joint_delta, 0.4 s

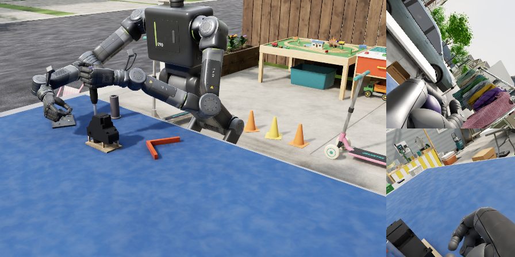R joints 55 19 -42 49 110 -65 -10, 579 -43 863, -44 77 -45, 87 50 0, 0, tips 18 37 106, 19 57 108, 6 44 74, -10 40 66, -21 39 60. L joints 29 19 -38 110 -14 -23 132, 542 -15 1043, 38 -92 13, -91 -39 -11, 0, tips 37 -64 103, 20 -35 72, 5 -34 71, -9 -30 66, -22 -31 61. Torso joints 271. Base. Camera 1397 1328 1423, -69 -62 -38, -66 75 0

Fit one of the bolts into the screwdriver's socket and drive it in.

R501500500499500500500500t500501500i500499500m500500500r500500500l500500500 L490496504494495507502500t498498500i502489484m500489489r498489487l500489487 B500500500
